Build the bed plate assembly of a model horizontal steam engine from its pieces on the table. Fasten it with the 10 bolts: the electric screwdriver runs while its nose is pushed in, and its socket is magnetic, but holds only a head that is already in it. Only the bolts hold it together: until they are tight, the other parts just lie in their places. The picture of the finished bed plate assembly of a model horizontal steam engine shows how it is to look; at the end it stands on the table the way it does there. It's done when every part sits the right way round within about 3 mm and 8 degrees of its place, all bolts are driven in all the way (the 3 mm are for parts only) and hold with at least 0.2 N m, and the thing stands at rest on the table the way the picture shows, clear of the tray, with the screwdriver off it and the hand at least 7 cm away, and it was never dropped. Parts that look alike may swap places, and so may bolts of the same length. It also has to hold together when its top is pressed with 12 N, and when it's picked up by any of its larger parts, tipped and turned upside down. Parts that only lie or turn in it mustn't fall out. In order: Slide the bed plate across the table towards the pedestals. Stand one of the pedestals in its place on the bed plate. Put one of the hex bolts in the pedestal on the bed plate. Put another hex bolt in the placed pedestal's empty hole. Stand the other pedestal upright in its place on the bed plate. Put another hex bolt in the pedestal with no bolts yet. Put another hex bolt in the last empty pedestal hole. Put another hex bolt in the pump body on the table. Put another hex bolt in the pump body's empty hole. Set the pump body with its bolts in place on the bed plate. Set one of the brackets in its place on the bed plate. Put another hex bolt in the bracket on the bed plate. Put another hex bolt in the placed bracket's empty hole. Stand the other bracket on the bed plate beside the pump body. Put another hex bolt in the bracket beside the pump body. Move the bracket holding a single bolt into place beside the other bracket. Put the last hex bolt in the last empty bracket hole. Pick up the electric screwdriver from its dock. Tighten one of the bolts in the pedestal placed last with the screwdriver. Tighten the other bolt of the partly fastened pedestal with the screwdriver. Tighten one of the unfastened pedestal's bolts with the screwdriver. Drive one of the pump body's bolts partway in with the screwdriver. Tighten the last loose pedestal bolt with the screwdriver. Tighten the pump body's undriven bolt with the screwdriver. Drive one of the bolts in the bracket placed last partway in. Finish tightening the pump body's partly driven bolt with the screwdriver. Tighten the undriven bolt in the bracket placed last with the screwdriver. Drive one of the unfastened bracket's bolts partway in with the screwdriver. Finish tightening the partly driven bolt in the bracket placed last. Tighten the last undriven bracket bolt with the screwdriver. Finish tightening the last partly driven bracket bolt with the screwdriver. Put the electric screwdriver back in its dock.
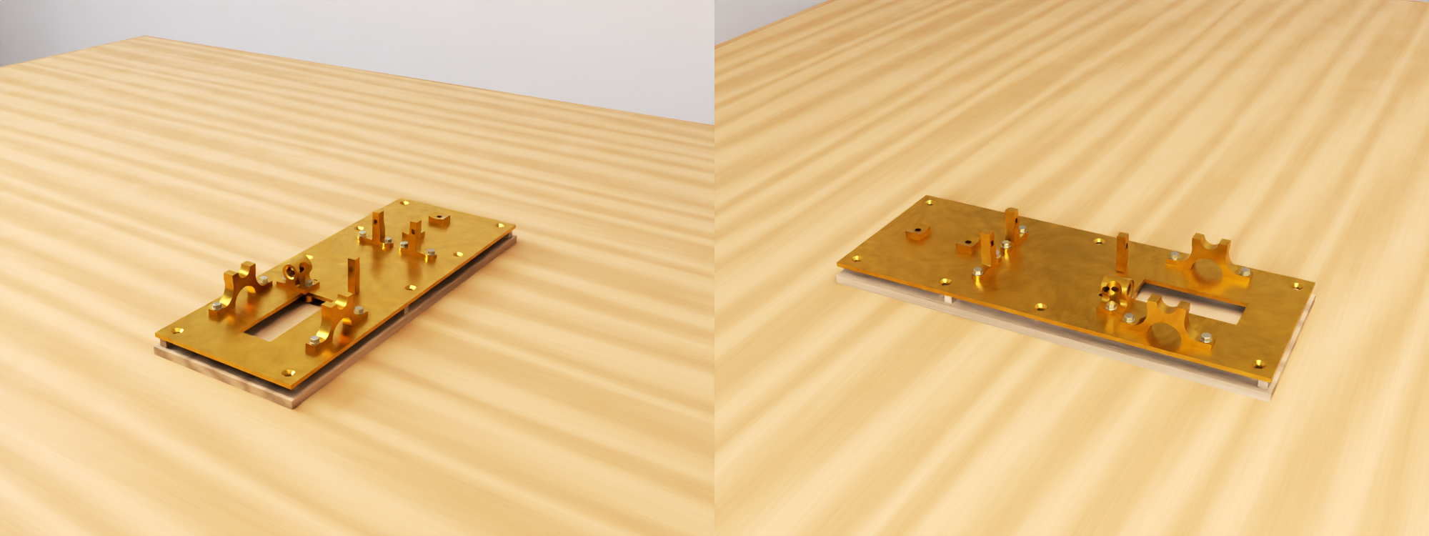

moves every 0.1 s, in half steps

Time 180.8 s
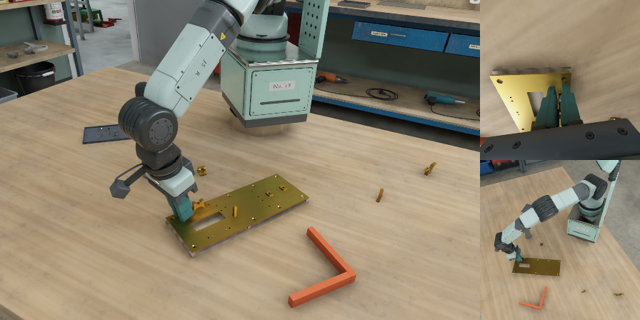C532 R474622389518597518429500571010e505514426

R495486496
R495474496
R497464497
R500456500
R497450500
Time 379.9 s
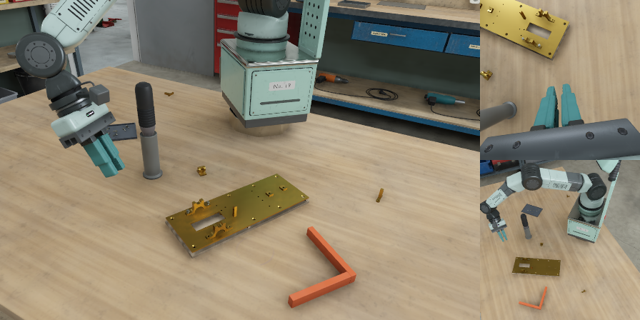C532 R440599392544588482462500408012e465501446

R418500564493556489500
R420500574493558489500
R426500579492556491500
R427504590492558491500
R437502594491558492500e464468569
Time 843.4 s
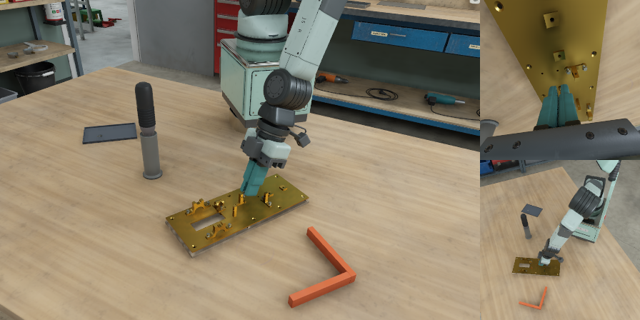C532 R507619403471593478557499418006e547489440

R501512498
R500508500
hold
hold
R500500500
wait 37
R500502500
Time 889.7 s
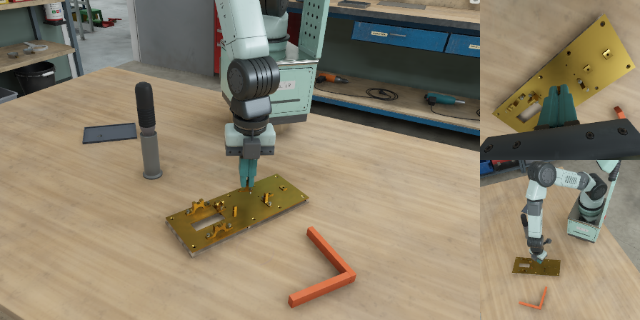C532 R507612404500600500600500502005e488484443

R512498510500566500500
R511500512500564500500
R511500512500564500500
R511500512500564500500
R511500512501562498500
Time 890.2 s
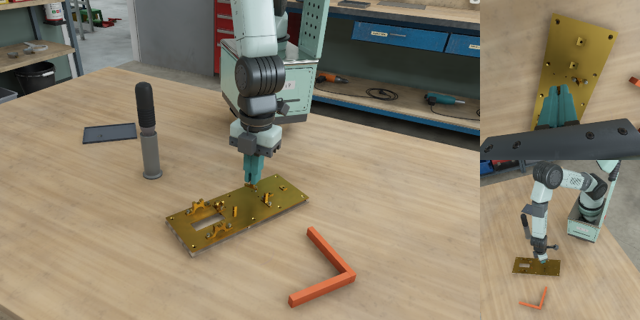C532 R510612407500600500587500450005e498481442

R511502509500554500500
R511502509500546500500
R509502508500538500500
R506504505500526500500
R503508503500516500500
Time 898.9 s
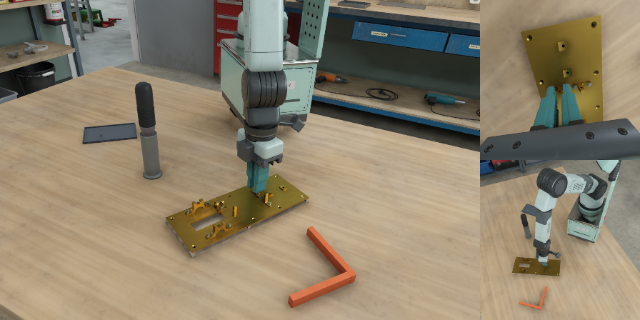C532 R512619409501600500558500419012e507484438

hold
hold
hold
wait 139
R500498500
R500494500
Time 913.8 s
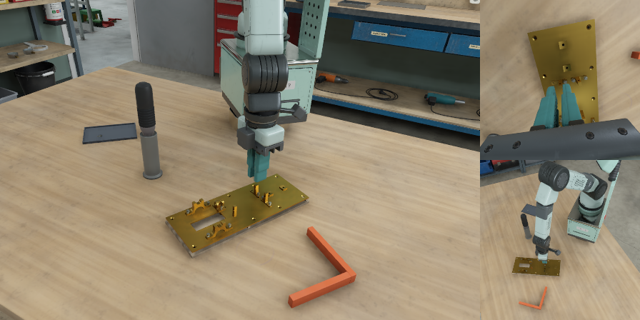C532 R512610409501600500558500418012e507478442

R498444499
R500438500
R500434500
R500430500
R503428503
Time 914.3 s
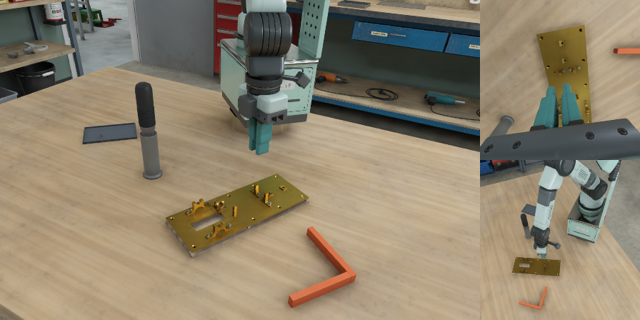C532 R512592409501600500558500419012e506467452

R500426503501498498500
R490426502504494495500
R476428504508486491500
R459428505513476485500
R444432508519468480506
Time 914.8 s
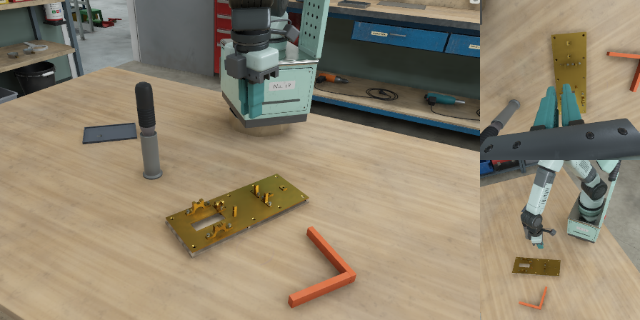C532 R506573410508599507568500427012e499458464

R429440514525460476500
R414446519529452477500
R413454524532448480500
R407456527535444480500
R403466529536444485500
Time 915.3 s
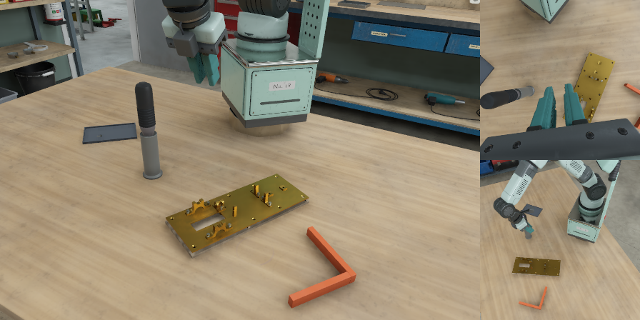C532 R483559416516590540594499465018e483465463

R399478530536444491500
R398488535535442495500
R403496539533444498500
R404498543531442503500
R408500545529442506500
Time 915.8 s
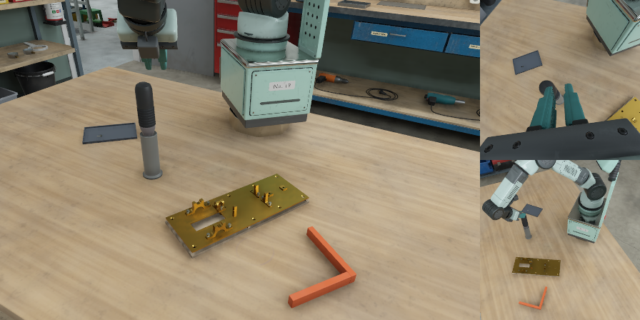C532 R457555426489573567599500516018e477474457

R411502548526444506500
R411504553524442509500
R414504556521442512500
R418506561518442513500
R418510567515442513500e498466543
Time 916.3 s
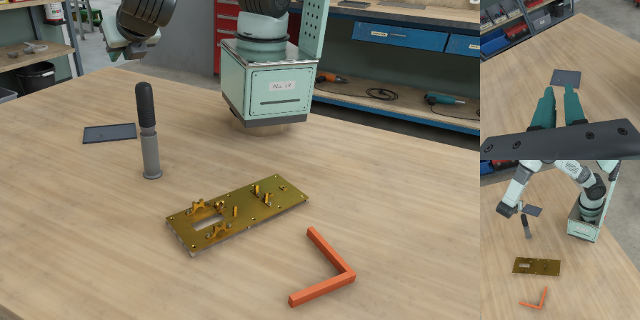C532 R436556439452558566581500559018e477469462

R419516573513442513500
R423522571509442511500
R421530572507442511500
R424540575505442509500
R432550576504444508500
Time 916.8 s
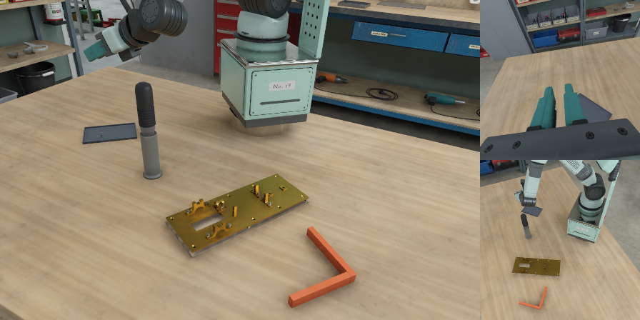C532 R412563461417545532535500594018e474463473

R444562570502448504500e442520532
R457574563502456501500
R469578552500464500500
R479576537498472499500
R488572524498484499500
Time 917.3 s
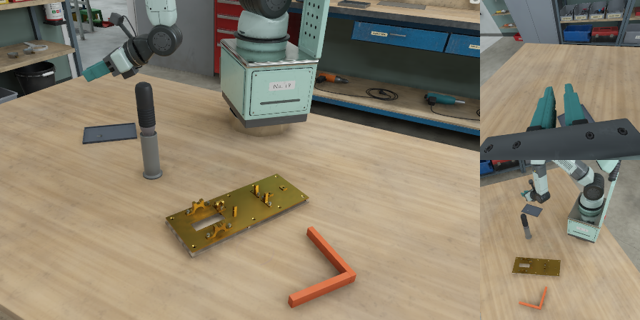C532 R402582474410544503503500600018e457473479

R493572515500492500500
R497570503
R500568500
R501568498
R502566501
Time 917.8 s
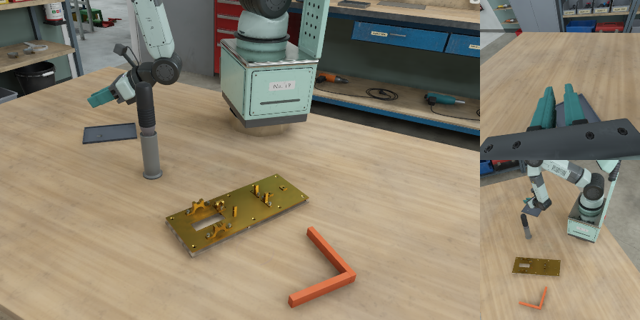C532 R402600475410544501501500600018e445492475

R500560500
R498556499
R498554499
R500548500
R502546501
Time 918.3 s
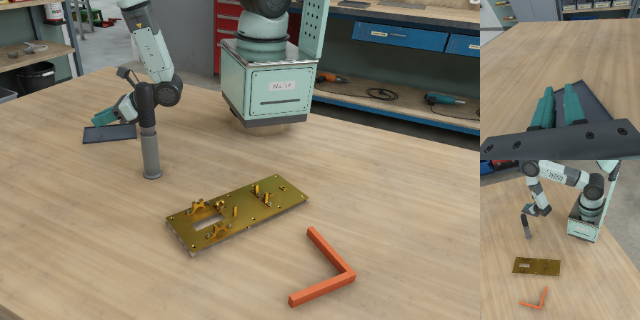C532 R402615475410544501501500600018e440508472

R500536503
R499520502
hold
hold
hold
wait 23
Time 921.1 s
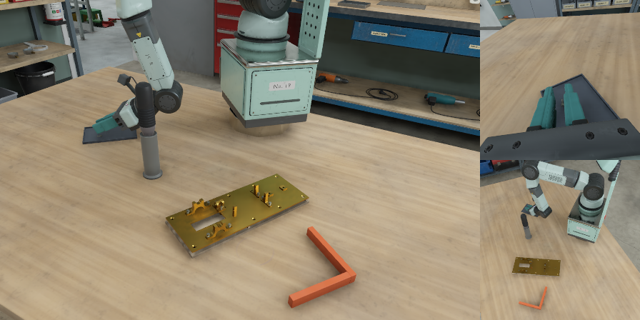C532 R401619475410544501501500600018e439513471

R500508500500498500500
R500518500500494500500
R500520500
R500516500
R500510500
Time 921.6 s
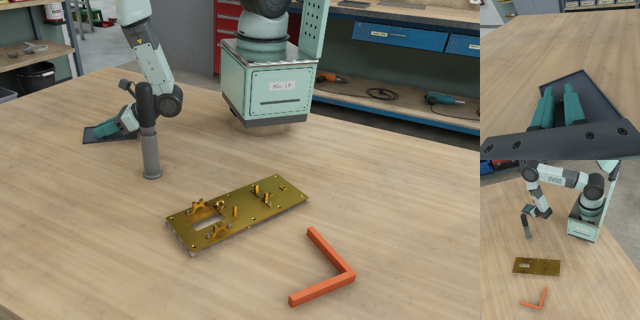C532 R401622475410544499498500600018e438517471

R500506500
hold
hold
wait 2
Re509500486
hold
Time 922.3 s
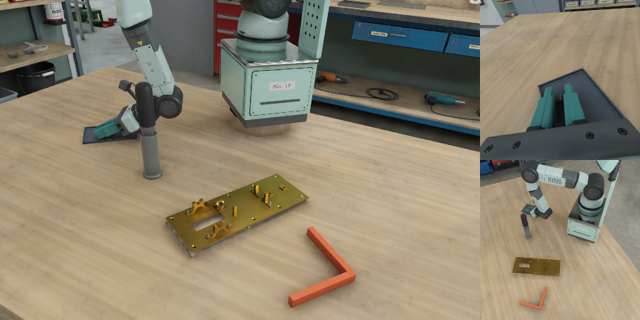C532 R401623475410544499498500600018e439517470

hold
hold
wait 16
R500500500500500500482
hold
hold
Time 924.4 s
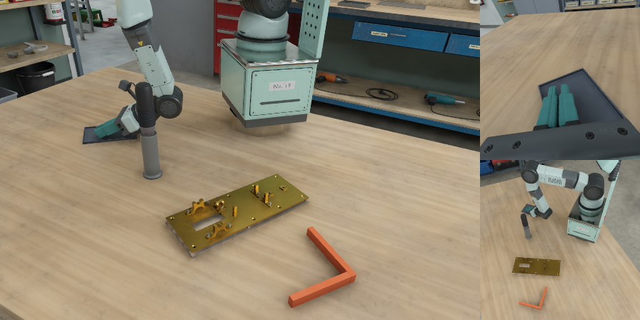C532 R401623475410544499498500600006e439517469

hold
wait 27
R501496498
R504488498498500499500
R509474495500502497500
R516464490499504494500
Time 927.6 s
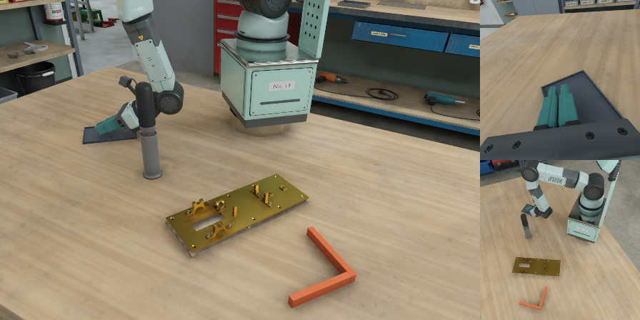C532 R403619475411545499499500600006e440514469

R535454483499506492500
R556450476499510489500
R573452472500512484500
R585456467500514482500
R593468466500516479500
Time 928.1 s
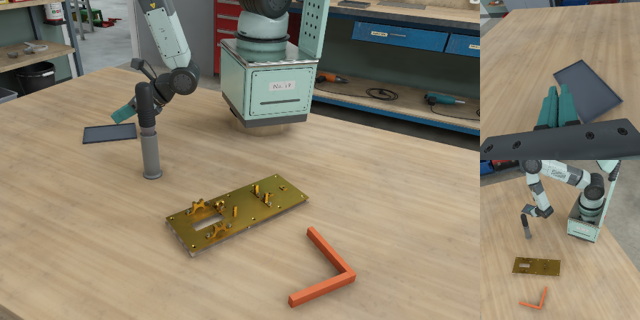C532 R421607467418557507509500600006e449496466

R595486470498518477500
R590496473496518476500
R587500476496516476500
R585500480494516476500
R581500481494516476500
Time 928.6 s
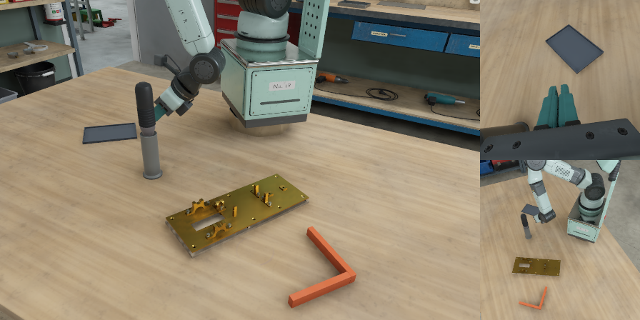C532 R444606461434573516524501597006e458486462

R574500483495518478500
R571500484495518478500e508484506
R568502481492516478500
R565502481491516477500
R557502482490518478500
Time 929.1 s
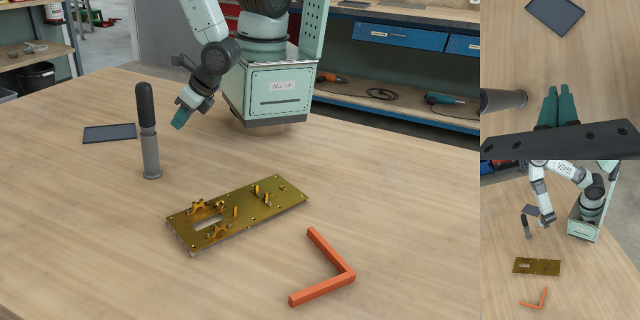C532 R463606457453586520539500592006e461482463

R552502481491518480500
R549502479491516480500
R549502476490516478500
R546500473488516480500
R543500471488516480500
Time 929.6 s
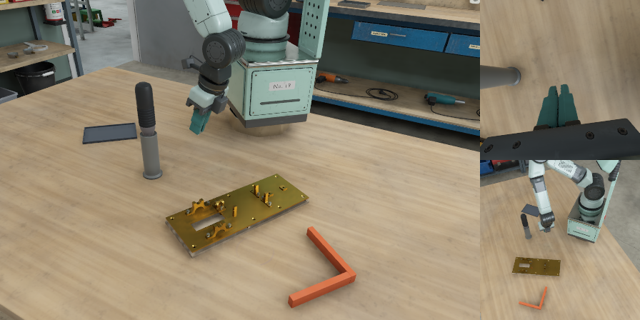C532 R476606450472595517553500585006e460480466

R541500466487516481500
R542500459485518480500
R541500454485518480500
R538500454487516481500e484512507
R538500451486516483500
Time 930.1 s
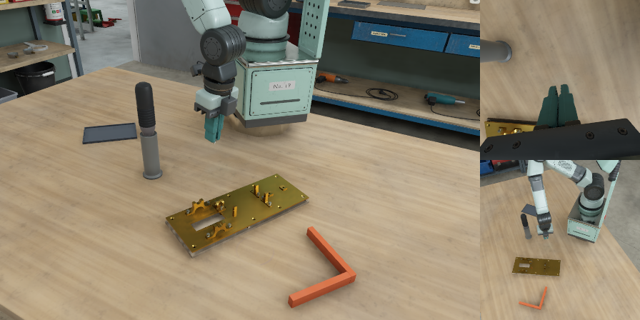C532 R485606441489599509564500577006e458481468

R542500447483516483500
R545498443483516483500
R545498443483516483500
R546502442484516484500
R547510440483516486500e502526476
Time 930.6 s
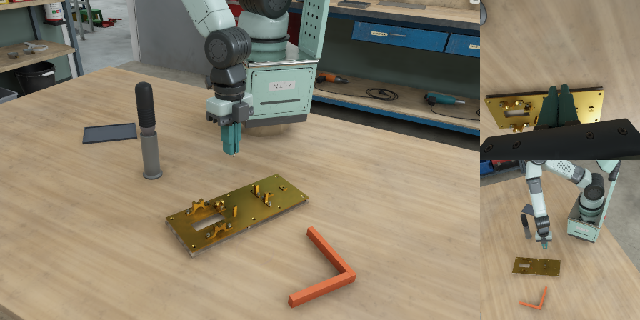C532 R497606425505600494575500566006e457484465

R546524448485514487500
R543534455485512490500
R535538467488510493500
R528538476492506494500
R516534487497504497500
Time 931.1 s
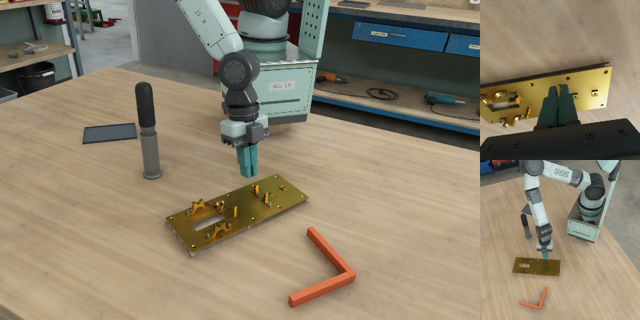C532 R508615414513598482582500558006e458494456

R508530494497502500500
R501524498
R500516500
R499510502
R499506502
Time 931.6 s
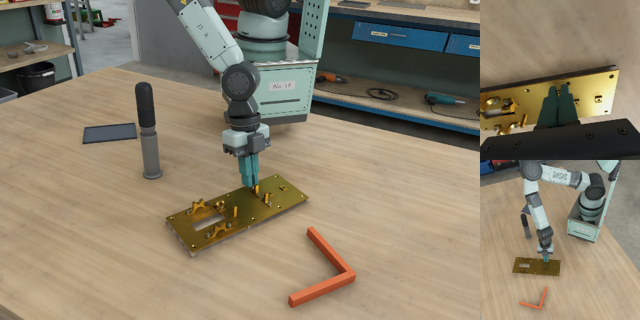C532 R509620414513597481582501557006e457500454

hold
R498502499
hold
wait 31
R500498500
hold
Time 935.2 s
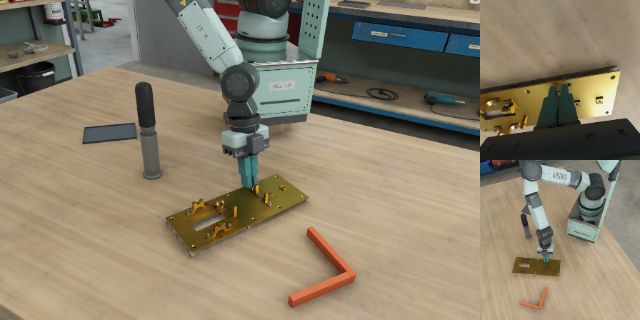C532 R509620414513597481582501557006e457501454

hold
hold
R500502500
R500504500
R500506500
R500506500
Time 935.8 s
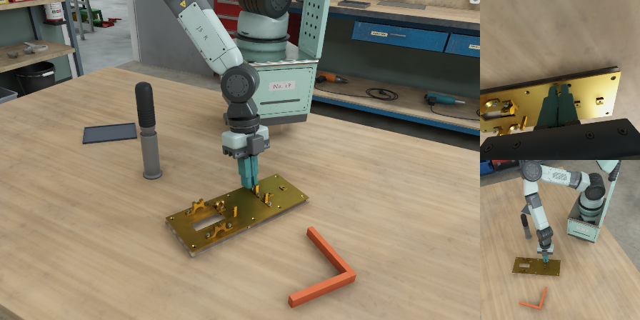C532 R509621414513597481582501557006e457501453

R500506500
R500506500
R500506500
R500506500
hold
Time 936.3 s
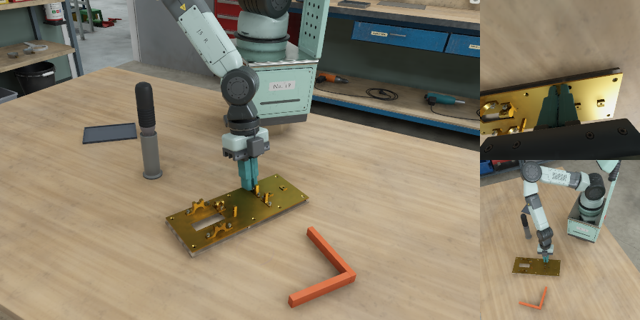C532 R509622414513597481582501557006e457503453

hold
hold
hold
hold
hold
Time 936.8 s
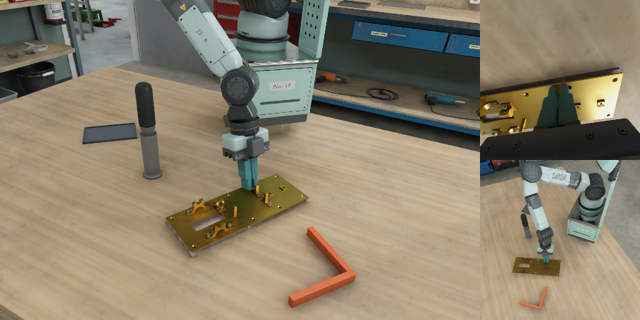C532 R509622414513597481582501557006e457503453

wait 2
R500502500
R500498500
hold
R500498500
R499500502
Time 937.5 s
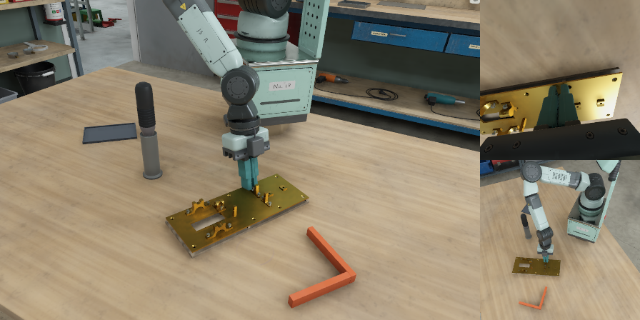C532 R509622414513597481582501557006e457502453

hold
R500504500
R500506500
hold
hold
